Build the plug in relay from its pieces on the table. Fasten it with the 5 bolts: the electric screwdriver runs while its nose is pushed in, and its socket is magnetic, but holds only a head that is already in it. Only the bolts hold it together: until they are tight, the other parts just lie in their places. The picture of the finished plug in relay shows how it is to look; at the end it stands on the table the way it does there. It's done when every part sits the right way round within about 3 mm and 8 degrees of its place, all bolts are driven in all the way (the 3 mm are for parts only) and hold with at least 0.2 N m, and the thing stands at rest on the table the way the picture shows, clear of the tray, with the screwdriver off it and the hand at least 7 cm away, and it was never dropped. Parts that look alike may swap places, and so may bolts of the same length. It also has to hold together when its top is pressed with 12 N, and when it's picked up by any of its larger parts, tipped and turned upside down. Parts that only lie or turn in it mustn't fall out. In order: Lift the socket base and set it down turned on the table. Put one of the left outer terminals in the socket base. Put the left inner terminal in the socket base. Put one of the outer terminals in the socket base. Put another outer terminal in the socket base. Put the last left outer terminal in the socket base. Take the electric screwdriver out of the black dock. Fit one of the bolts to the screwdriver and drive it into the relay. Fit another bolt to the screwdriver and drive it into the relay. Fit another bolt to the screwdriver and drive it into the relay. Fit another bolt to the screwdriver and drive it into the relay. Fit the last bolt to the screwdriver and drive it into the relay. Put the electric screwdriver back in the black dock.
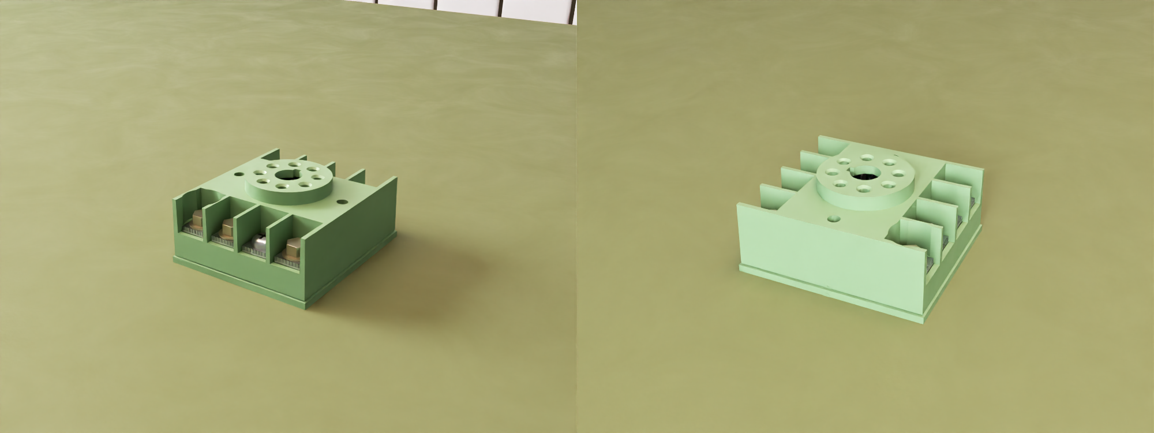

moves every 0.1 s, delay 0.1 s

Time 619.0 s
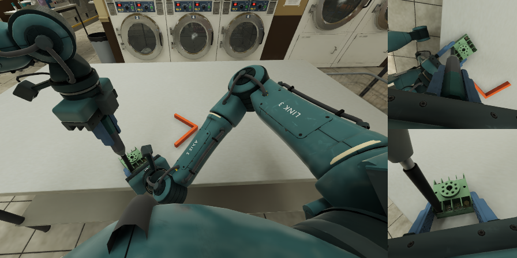C546 R451611315434546560567500574065e534547326 L451570308502600501505499600028e387522267 E483546

L499505500
hold
hold
L500505500
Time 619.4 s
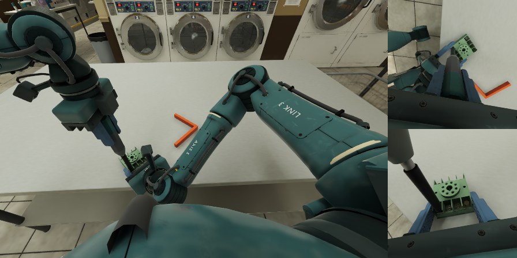C546 R451611315434546560567500574065e534547326 L451570308502600501505499600028e387522266 E483546

hold
hold
hold
L500505500
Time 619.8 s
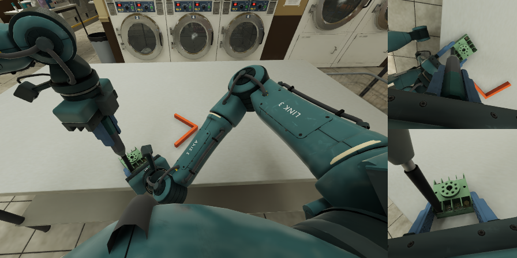C546 R451611315434546560567500574065e534547326 L451570308502600501505499600028e387522266 E483546

hold
L500505500
hold
hold
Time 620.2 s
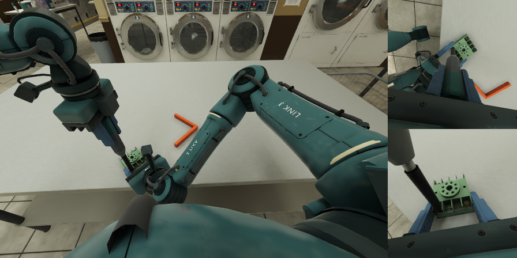C546 R451611315434546560567500574065e534547326 L451571308502600501505499600028e387522267 E483546

hold
L500505500
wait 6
L500504500499499500500
L500502500
L500500500499498499500
L500499500
L500498500499499500500
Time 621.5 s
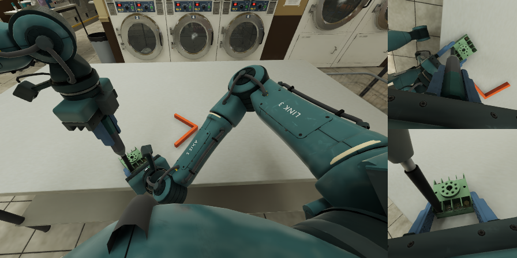C546 R451611315434546560567500574065e534547326 L451570308502600501504499600028e387522266 E483546

L500497500499499500500
L500495500
L500493499
L500492499
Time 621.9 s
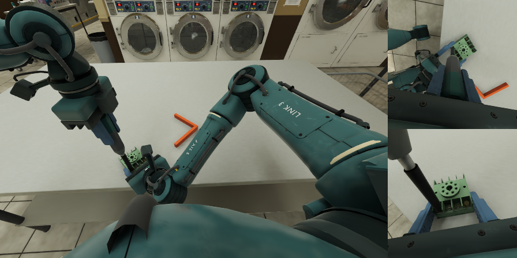C546 R451611315434546560567500574065e534547326 L451569308502600501502499600028e388521266 E483546

L500493500
L500494501
L500495501
L499496501
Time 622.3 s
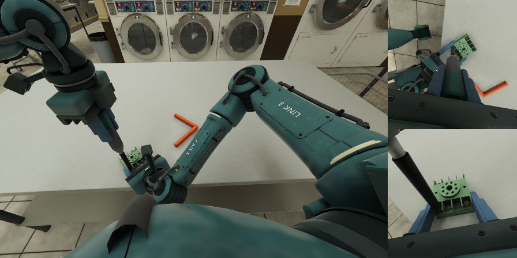C546 R451611315434546560567500574065e534547326 L451566308502600500502500600028e388520266 E483546

hold
hold
L500500500
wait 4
R501503500
R501501500499500499514
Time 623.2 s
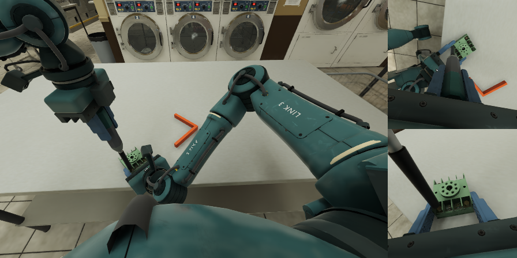C546 R451611315434546560567500574065e534547326 L451565308502600500502500600028e388519266 E483546

R501501500499500499513
hold
hold
hold
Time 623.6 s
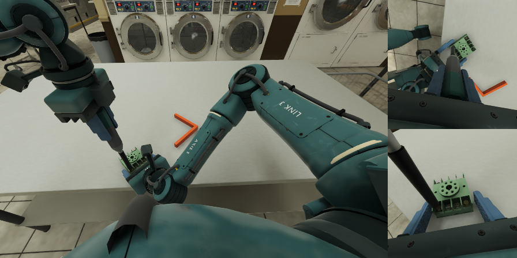C546 R452611315435547559567500574078e534546326 L451565308502600500502500600028e388519266 E483546

hold
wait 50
R501499498 L500497500
R505494495 L500489500
R510489491 L500480501
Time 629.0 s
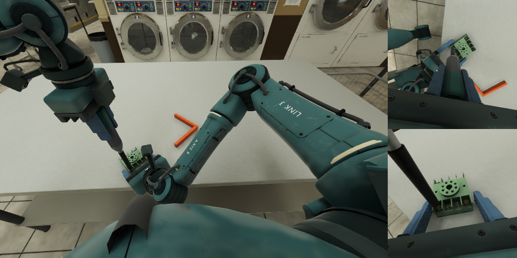C546 R452611314435547559567500574078e534546326 L451565308502600500502500600028e388519266 E483546

R515484487 L501470504
R517481485500501501500 L503464507
R516479489499502501500 L505465511e513479503
R513479498497505502500 L505471513e514476501
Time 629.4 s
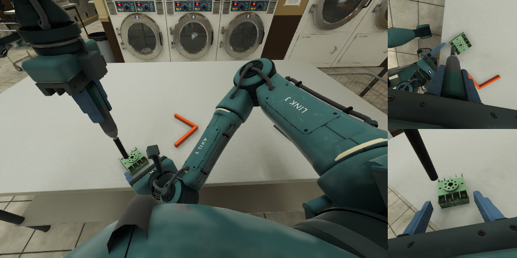C546 R458604309435547560567500574078e537543327 L452553310502600500502500600028e391514267 E483546

R512479512493511503500 L504478510
R512481523490516505500 L502485505
R513485530489519506500 L500493502
R514490533488520507494 L500498501
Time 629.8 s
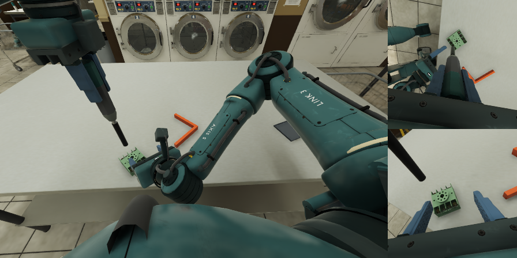C546 R464594315444551565580513559078e544540328 L453543314502600500502500600028e396507268 E483546

R516494534488520507500
R519497533488520506492
R521499533489520506500
R522501532489520506495
